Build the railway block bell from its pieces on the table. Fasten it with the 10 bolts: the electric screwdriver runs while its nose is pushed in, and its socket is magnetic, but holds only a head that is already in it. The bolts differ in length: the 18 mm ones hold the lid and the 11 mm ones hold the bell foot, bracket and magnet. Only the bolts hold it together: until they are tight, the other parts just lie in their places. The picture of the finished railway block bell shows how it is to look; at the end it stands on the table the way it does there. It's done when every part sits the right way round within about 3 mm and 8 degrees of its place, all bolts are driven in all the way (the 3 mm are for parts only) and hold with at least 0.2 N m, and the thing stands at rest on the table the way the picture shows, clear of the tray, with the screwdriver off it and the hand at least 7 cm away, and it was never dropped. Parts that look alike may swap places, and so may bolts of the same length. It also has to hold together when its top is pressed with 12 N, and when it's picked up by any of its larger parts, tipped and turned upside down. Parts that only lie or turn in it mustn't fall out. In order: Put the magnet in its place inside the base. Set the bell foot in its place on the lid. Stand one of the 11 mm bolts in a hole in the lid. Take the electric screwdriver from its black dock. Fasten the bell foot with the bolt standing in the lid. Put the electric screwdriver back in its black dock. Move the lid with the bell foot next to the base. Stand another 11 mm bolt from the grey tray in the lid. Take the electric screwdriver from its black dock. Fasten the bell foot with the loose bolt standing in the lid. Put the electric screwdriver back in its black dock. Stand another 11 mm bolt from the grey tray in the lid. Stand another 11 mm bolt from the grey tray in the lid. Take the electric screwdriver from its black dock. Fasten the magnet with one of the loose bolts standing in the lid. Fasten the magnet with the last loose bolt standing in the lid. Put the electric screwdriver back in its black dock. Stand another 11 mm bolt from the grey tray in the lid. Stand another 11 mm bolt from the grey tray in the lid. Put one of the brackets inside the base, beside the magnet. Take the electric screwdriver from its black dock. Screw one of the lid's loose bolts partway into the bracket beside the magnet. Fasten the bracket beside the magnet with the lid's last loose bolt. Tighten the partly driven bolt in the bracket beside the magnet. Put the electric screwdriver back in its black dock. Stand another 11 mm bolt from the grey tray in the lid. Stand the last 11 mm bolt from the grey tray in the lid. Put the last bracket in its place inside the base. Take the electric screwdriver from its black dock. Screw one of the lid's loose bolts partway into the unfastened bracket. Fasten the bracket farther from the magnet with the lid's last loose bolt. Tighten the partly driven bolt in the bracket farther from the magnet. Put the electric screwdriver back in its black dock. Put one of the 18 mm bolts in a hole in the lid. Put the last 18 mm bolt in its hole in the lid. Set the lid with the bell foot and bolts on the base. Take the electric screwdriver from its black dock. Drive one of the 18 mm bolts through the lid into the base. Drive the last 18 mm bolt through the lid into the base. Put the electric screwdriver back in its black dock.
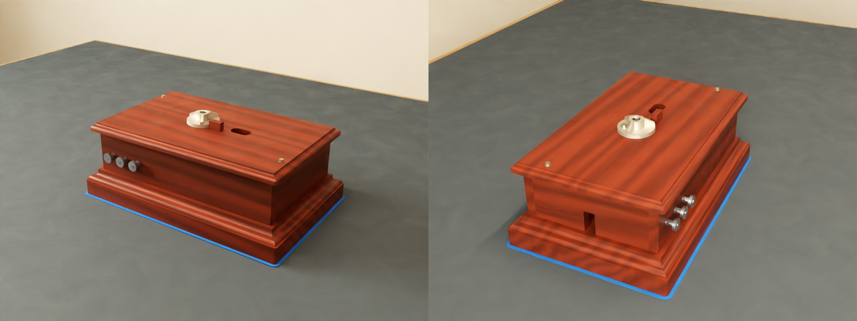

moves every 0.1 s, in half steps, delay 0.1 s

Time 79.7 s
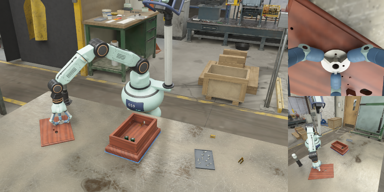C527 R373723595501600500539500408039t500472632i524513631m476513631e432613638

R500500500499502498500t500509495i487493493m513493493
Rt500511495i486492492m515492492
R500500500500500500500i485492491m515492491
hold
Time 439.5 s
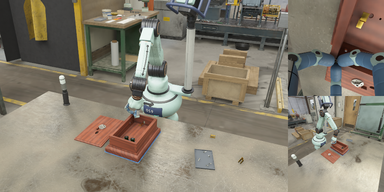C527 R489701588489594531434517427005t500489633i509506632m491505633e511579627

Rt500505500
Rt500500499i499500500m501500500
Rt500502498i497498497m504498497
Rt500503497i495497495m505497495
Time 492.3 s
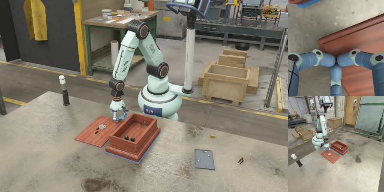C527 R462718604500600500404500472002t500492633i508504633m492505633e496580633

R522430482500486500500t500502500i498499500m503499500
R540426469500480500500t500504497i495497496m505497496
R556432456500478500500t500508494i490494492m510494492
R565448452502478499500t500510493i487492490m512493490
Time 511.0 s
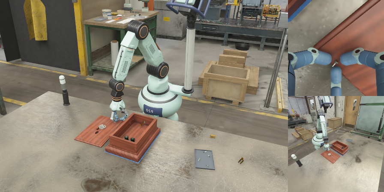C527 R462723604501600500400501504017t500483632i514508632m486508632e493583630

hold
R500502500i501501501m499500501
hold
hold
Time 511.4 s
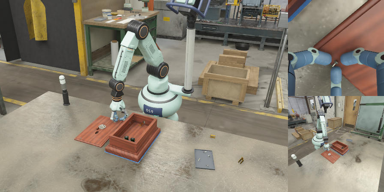C527 R462723604501600500400501504017t500483632i514508632m486508632e493583630

hold
hold
Rm498501501
Rt500500501
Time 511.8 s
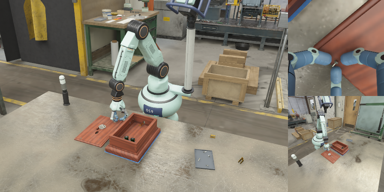C527 R462723604501600500400501504017t500484632i514508632m486508632e493583630

hold
hold
Ri500500501
hold
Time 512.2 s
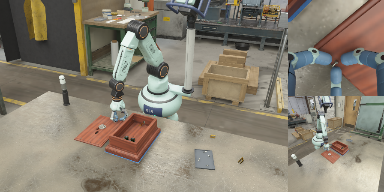C527 R462723604501600500400501504017t500484633i514509632m486509632e493583630

hold
Ri501500501m499500501
hold
hold
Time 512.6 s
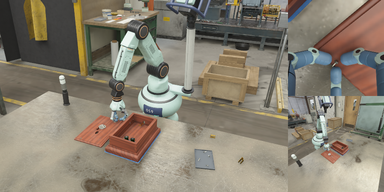C527 R462723604501600500400501504017t500484633i514508633m485508633e493583630

hold
hold
hold
hold
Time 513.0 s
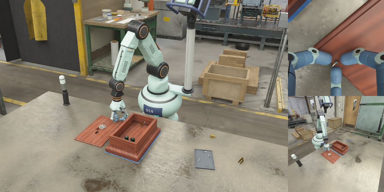C527 R462723604501600500400501504017t500484633i514508633m485508633e493583630

hold
Rm500500501
Rt500499500
Ri501499501
hold
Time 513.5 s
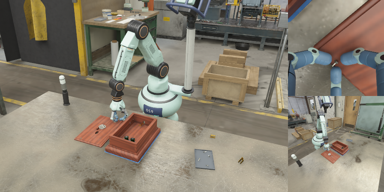C527 R462723604501600500400501504017t500483633i514508633m485508633e493583630

hold
hold
Ri501500501
Rt500503500i498499501m503499501
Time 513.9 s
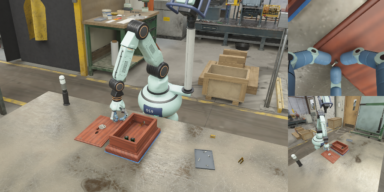C527 R462723604501600500400501504017t500483633i514508633m486508633e493583630

R500502500t500503499i496498498m504498498
Rt500506497i492496495m508496495
Rt500508495i489494492m511494492
Ri492495495m508495495
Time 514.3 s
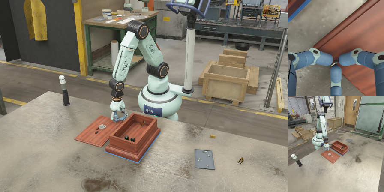C527 R462723604501600500400501504007t500488631i509505630m491505630e493583630

Rt500504499i495497498
hold
hold
Rt500503498
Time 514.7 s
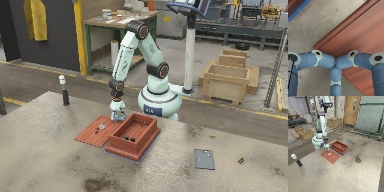C527 R462723604501600500400501504002t500490631i507504629m493504629e493583630

hold
Rt500501499i498499499m502499499
Rt500497501i504502502m497502502
Rt500496502i504503503m496503503
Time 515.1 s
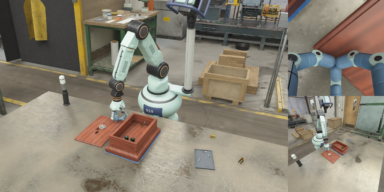C527 R462723604501600500400501504002t500489630i507504630m493504630e493583630

Rt500497502
Ri503502502
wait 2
Rm498500501
hold
Rt500500501
Ri501500501m499501501
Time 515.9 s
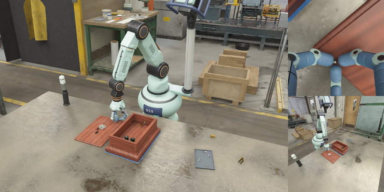C527 R462723604501600500400501504011t500487633i512507633m488507633e493583630

hold
Rt500499501i501500501m499501501
hold
Rm499501501
Ri501500501
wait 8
Ri501501501
hold
Rt500496500i504502501m497502501
Rt500495500
Ri505502501m497503501
Rt500498500i504502501
Rt500501500i503502501m498502501
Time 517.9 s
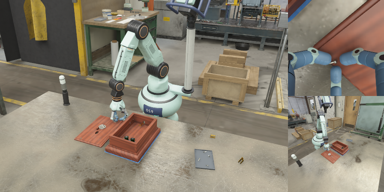C527 R462723604501600500400501504018t500482633i515508633m486508633e493583630

R500496500
R500490500i501501501
R500486500t500501500i499500500m500499500
R500486500i498499499m501499499
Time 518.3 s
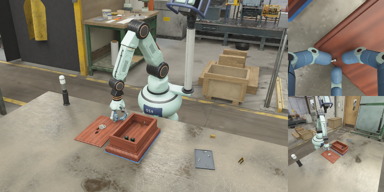C527 R462721604501600500400501504019t500484633i516509633m485509633e494582631

R500490500i498499499
hold
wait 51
Rt500502500i498499500m502499500
R500506500t500503498i496498497m504497497
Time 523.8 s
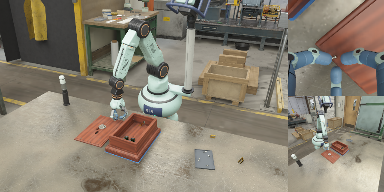C527 R462719604501600500400501504016t500484633i514508633m486508633e495581632

R502510499t500506496i491495494m509495494
R501510497t500510493i487492490m513492490
R502508499503500501500
R500506500t500506497i492495495m508496495
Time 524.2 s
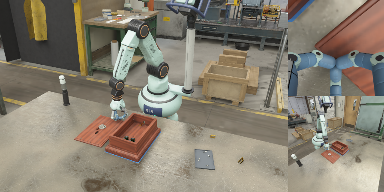C527 R463721604501600501400501504000t500492628i506503627m493503627e494582631

Rt500504499i493497497m507497497
R500500500i494497497m506497497
Rt500496504i504503504m496503505
Ri504503504
hold
